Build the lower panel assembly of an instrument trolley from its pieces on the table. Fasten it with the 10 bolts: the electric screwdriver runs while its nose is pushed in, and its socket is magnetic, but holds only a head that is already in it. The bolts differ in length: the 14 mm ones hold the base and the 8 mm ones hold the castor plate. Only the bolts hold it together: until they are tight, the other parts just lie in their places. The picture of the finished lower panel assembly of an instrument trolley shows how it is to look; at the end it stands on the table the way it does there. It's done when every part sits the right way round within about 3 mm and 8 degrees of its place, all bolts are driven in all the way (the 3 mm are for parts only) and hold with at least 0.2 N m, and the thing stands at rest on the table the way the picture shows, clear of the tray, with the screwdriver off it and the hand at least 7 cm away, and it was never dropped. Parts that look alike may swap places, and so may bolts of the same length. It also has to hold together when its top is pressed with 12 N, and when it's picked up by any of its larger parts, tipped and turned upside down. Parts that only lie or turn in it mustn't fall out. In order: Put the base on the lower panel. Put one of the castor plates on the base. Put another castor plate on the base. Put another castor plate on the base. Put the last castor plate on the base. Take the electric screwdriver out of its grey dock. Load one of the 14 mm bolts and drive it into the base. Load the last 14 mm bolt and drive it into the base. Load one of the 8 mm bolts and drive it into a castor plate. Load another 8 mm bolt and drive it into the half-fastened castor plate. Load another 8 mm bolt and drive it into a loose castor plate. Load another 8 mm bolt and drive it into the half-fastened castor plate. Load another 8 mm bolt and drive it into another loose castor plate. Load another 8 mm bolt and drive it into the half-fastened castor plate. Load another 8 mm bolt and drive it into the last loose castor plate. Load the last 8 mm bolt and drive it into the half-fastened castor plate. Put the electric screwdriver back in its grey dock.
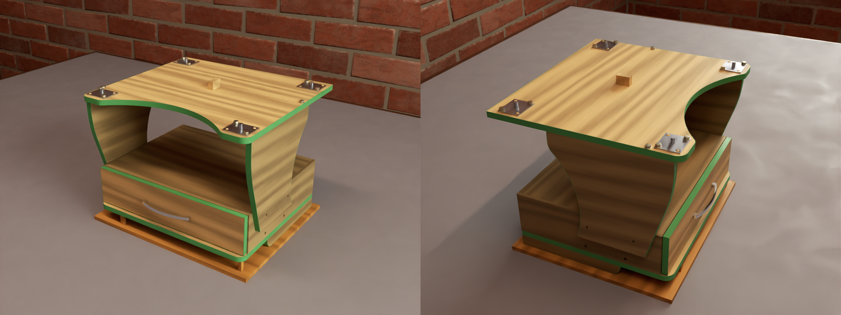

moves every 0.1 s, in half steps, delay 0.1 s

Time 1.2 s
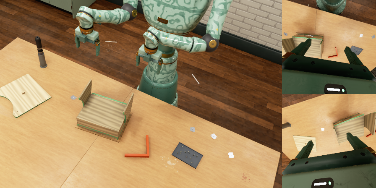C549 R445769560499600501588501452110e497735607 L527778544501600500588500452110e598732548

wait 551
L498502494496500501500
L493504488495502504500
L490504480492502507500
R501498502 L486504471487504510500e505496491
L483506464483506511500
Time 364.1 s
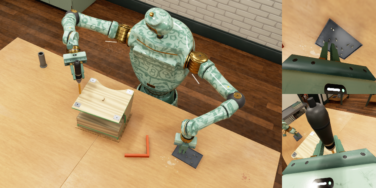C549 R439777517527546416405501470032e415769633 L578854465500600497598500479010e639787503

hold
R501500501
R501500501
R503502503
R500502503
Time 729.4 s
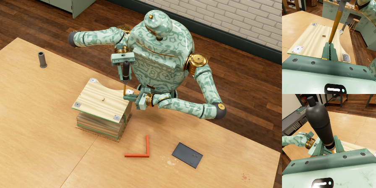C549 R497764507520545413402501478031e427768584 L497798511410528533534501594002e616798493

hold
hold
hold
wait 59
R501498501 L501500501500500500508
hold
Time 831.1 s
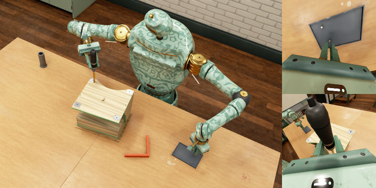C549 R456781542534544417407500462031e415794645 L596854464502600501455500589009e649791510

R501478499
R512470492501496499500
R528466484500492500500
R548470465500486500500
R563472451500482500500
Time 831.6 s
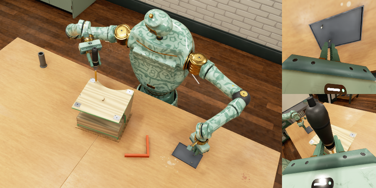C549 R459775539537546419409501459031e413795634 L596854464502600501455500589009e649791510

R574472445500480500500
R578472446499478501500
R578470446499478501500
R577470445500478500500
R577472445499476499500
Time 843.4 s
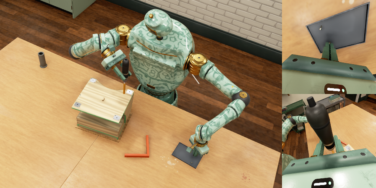C549 R498762509566546440432501426031e427786580 L596859464502600501456500590002e649792510

L497468503
L489458506503504503500
R500498503500498500500 L471456514510512507500
R500498503500496500500 L446456524518522513500
R499498501500492500500 L425456535522532520500
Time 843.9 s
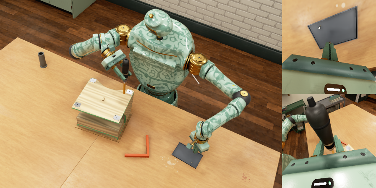C549 R498762509566546440433501426031e427786580 L593850466500600504460496591002e649790510

R501496501500490500500 L413452540524536527500
R503496503500490500500 L404448540526538531500
R501496501499492499500 L400444539526538534500
R499496501499494499500 L402442540523536537500
L402442543520536540500
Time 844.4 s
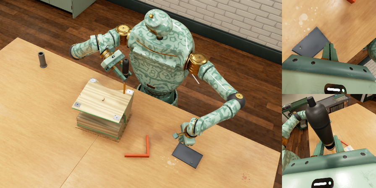C549 R499762509571546446439501421031e428787579 L571837475482594528495470595002e639789502

L399444543519534542500
R503498503 L397444542519534542500
L402446540516532544500
L404446540515530546500
L406442542514526547500e448514483
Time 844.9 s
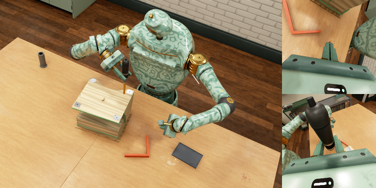C549 R499762509571545447440501420031e428787579 L545823486463577552537461584002e625790496

L403440542512524549500
L402442540513522552500
L404446540511520553500
L406446539508518553500
L411448536507514552500
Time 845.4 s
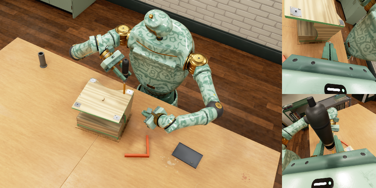C549 R499762509571545447440501420031e428787579 L520808496449550570570477568002e610796492

L420452532507510546500
L435462530506506535500
L451478534502502521500
L464492534502500510500
L473496533
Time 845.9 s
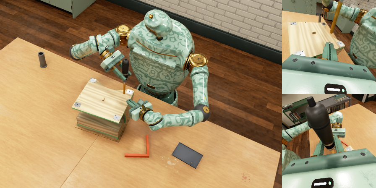C549 R499762509571545447440501420031e428787579 L501798505442527577580500560002e595802492

L480498525
L487498518
L495500512
hold
L501498501
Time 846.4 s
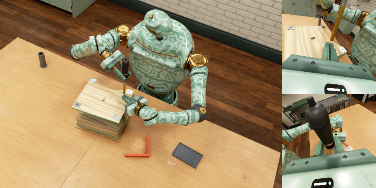C549 R499762509571545447440501420031e428787579 L496797510442526577580501560002e592804493

hold
hold
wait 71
R500498500500502500500
R497500497500510500500
R496502496500522500500
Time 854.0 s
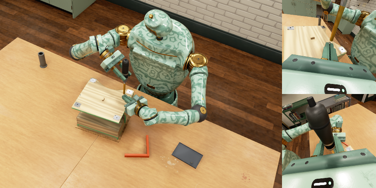C549 R498762508571546446439501421031e428787579 L496797510442526577580501560002e592804493

R497504497500534500500
R500506500500536500500
R500504503499528501500
R499502501500518500500
R497500503500514500500
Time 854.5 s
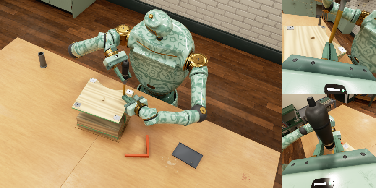C549 R498764508554545429420501440031e426785581 L496797510442526577580501560002e592804493

R499500501500514500500
R499500501500514500500
R499500501500512500500
R499502501500512500500
R499502501501512501500
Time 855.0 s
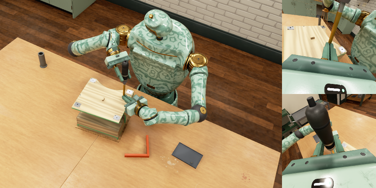C549 R497764507545545423413501450031e426784582 L496797510442526577580501560002e592804493

R501498501500500500500
R503496503500492500500
hold
hold
L501498501
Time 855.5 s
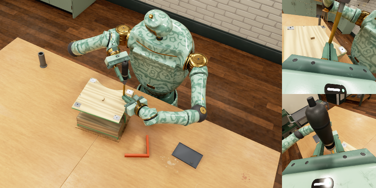C549 R497764507545545423413501450031e426783582 L496797510442526577580501560002e592804493

hold
hold
R500498503
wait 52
R500498503501500501500 L501500501500500500514
L501500501500500500508
R502498504
hold
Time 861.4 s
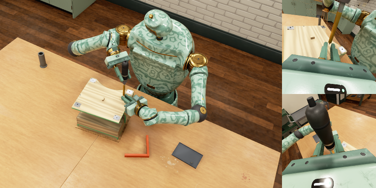C549 R497764507545546423413501450031e426783582 L496797510442526577580501560009e592804493

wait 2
L501498501
L506496497
L511494488
L520490475
L528488466500500497500
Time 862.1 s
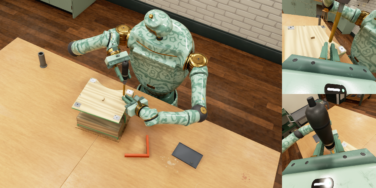C549 R497764508545546423413501450031e426783582 L497797509442526577580501560009e593804493

L532492464504496490500
R500498503500498500500 L535500467507492477500
R502500510 L545514468515486457500
R505504524500494500500 L554526470522478439500
R514512550500488500500 L557534470526470426500
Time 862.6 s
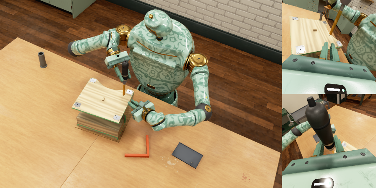C549 R497765508546546424414501449031e426783582 L506797500442531575575484564009e599799492

R524520572500482500500 L557536470527464422500
R528524585501478501500 L558534469526460424500
R527526584501476501500 L562536467525456425504
R520524564500482500500 L565538467523454427500
R512524540500488500500 L565538467522450428500
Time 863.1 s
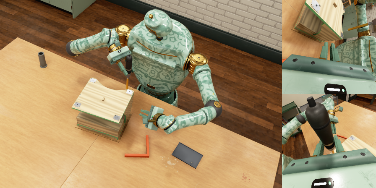C549 R503770526557546432423501436031e422789589 L521806491447552567520431570013e610792492

R507524519 L563536466520446430497
R503520506 L565536464521444432500
R500512500 L565536464518440435500
R500506500 L566536463517436437500
R500502503 L565536464514434440500
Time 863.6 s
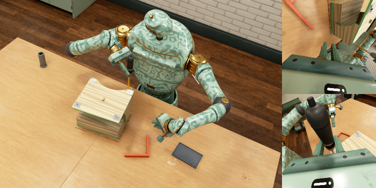C549 R504776530560546435426501432031e420794592 L537817481455571554444431545013e620787494

L565534461513432441500
L562534461511428446500
L558532463509426449500
L558534466507424450500
L561534469505424453500
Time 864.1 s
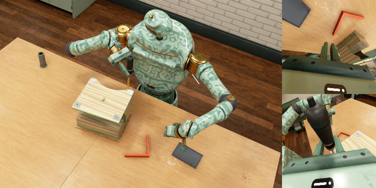C549 R504777531560546435426501432031e420794592 L553826470466586538406469487010e627785497

L563534466502420456500e526492513
L567532461499418459500
L569534463498418463500
L570536464495416466504
L569536465491414471500
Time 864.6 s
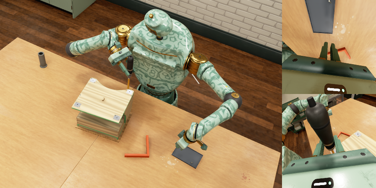C549 R504777531560546435426501432031e420794593 L571836460481596520435503424010e634784500

L566534465489416474500
L561532469490418478500
L552532472489426482504
L536532481489448488497
L521532489493470493500
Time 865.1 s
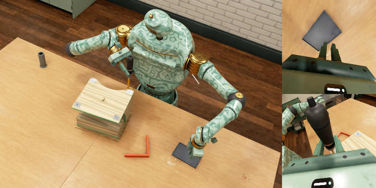C549 R504777531560546435426501433031e420794593 L588845452495600503505503400014e641788504

L508530494497486497500
L501530499
L499522501
L500512503
hold
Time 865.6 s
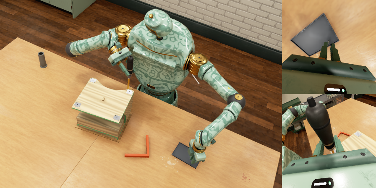C549 R504777530560546435426501433031e420794593 L590853450498600499519500402012e641791504

hold
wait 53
R500500503
R500502503
R501504501
hold
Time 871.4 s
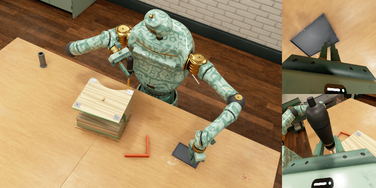C549 R504777531560546435426501433031e420794593 L590854450497600499519500402012e641791504

R501502501
R501502501
R501502501
R501498501
hold
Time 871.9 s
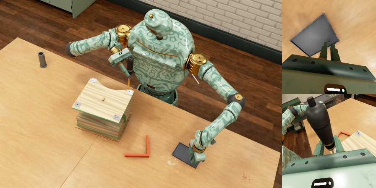C549 R504778531560546435426501433031e420795593 L591854450497600499519500402012e641791504

hold
hold
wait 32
R499500501
hold
R499500501
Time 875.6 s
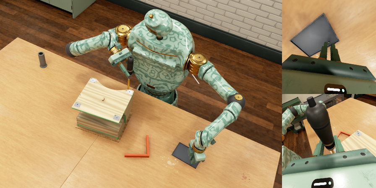C549 R504778531560547435426501433031e420795593 L591854450497600499519500402012e641791504

R500500503
hold
R500498503
R500498503
R500500503
hold
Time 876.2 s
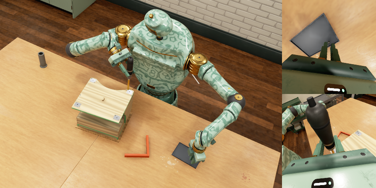C549 R504779531560546435426501432031e420795593 L591854450497600499519500402012e641791504

R500500500
R501500499
hold
hold
hold
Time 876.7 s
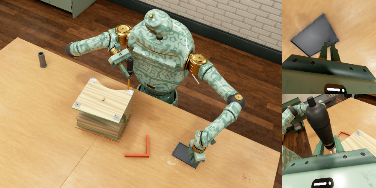C549 R504779530560546435426501432031e420796593 L591854450497600499519500402012e641791504

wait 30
R501500501
R501502501
R501504501
R500506500
R500506500
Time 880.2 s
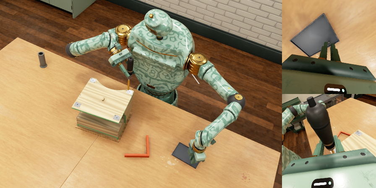C549 R504779531560546435426501433031e420796593 L591854450497600499519500402012e641791504

hold
R500506500
hold
hold
R500506500
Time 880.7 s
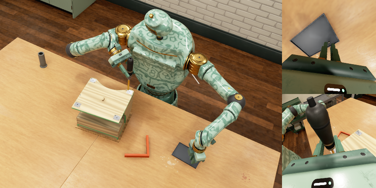C549 R504780531560546435426501432031e420796594 L591854450497600499519500402012e641791504

hold
R500506500
hold
R500508500
hold
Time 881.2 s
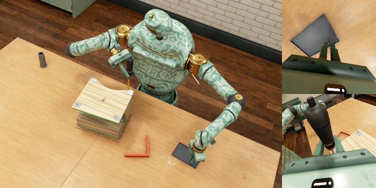C549 R504780531560546435426501432031e420797594 L591854450497600499519500402012e641791504

hold
hold
hold
R501508499
hold
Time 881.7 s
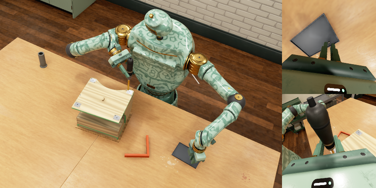C549 R504780531560546435426501432031e420797594 L591854450497600499519500402012e641791504

hold
hold
hold
R500508500
hold
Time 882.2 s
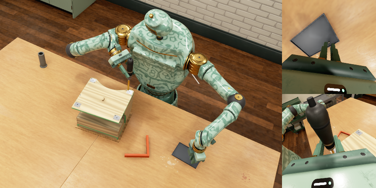C549 R504780531560546435426501432031e420797594 L591854450497600499519499402012e641791504

hold
hold
hold
hold
hold
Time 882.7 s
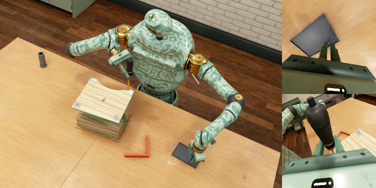C549 R504781531560546435426501432031e420797594 L591854450497600499519500402012e641791504

R501508499
hold
hold
hold
R500508500
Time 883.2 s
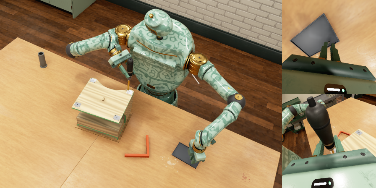C549 R504781531560546435426501432031e420797594 L591853450497600499519499402012e641791504

hold
hold
hold
hold
hold
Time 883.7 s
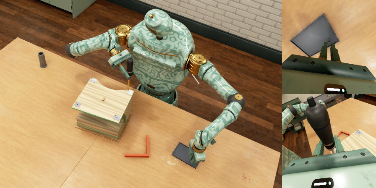C549 R504781531561546435426501432031e420797594 L591853450497600499519499402012e641791504

hold
hold
hold
Re497492506
hold
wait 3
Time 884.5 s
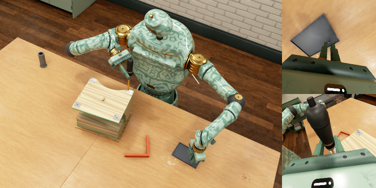C549 R504781531560546435426501432031e419796595 L591853450497600499519499402012e641791504

hold
hold
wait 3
R501504499
R501500499
R501488499
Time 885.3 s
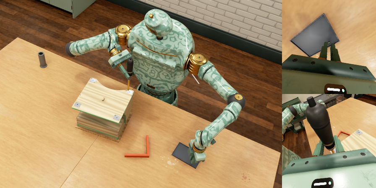C549 R504781531560546435426501432031e419796595 L591854450497600499519499402012e641791504

R501474499
R497464489500498500500
R493460475
R486458453499494499500
R480454433497492500500
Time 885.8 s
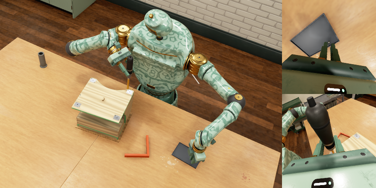C549 R503773526561547436427501431031e421792591 L591853450497600499519499402012e641791504

R478450426499492499500
R481450429499494499500
R487460445499496499500
R493476469497498500500
R497488489
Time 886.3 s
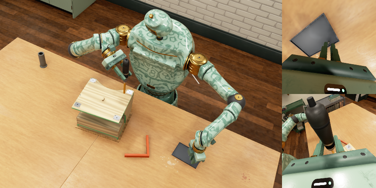C549 R499763509565546440432502427031e426785582 L591854450498600499519500402012e641791504

hold
R501496501500500500500
R501498501
hold
hold
hold
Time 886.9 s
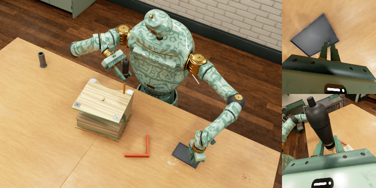C549 R498762508565546440432501427031e427784581 L590854450497600499519500402012e641791504

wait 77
L501500501500498500500
L503502503500492500500
L503504503500488500500
L503504503500486500500
L503504503500488500500
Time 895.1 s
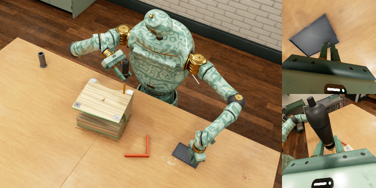C549 R498762508565546440432501427031e427784581 L591854451498600499525500403012e641791504

L503502503500488500500
L503502503500488500500
L503504503500486500500
L501504501500486500500
L501504501500488500500
